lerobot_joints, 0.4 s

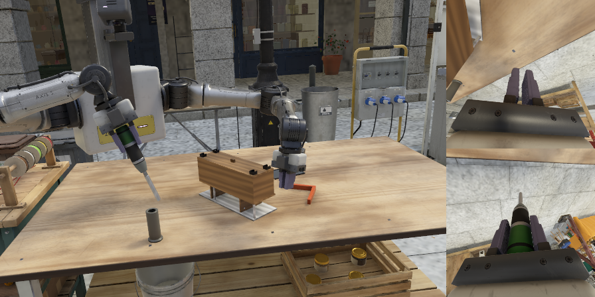R joints 101 44 -81 117 95 -83 -91, 477 -127 370, 25 26 -93, 20 93 31, 33. L joints 79 56 -86 92 91 -76 138, 560 326 154, 5 -20 -98, 97 23 0, 9. Torso joints 303. Base. Camera 1365 -418 629, -80 51 -30, 56 83 -6
{"right_j1.pos": 100.8, "right_j2.pos": 44.0, "right_j3.pos": -80.6, "right_j4.pos": 117.2, "right_j5.pos": 95.3, "right_j6.pos": -82.8, "right_j7.pos": -91.2, "right_grip.pos": 35, "left_j1.pos": 78.7, "left_j2.pos": 55.7, "left_j3.pos": -86.0, "left_j4.pos": 91.7, "left_j5.pos": 91.3, "left_j6.pos": -76.0, "left_j7.pos": 138.3, "left_grip.pos": 10, "t1.pos": 302.6, "forward.pos": 0.0, "left.pos": 0.0, "turn_left.pos": 0.0}

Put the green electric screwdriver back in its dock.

{"right_j1.pos": 103.2, "right_j2.pos": 35.5, "right_j3.pos": -82.4, "right_j4.pos": 123.4, "right_j5.pos": 101.2, "right_j6.pos": -88.9, "right_j7.pos": -78.5, "right_grip.pos": 1, "left_j1.pos": 78.5, "left_j2.pos": 55.7, "left_j3.pos": -86.1, "left_j4.pos": 91.6, "left_j5.pos": 91.2, "left_j6.pos": -75.7, "left_j7.pos": 138.2, "left_grip.pos": 10, "t1.pos": 304.9, "forward.pos": -0.1, "left.pos": 0.0, "turn_left.pos": 0.0}
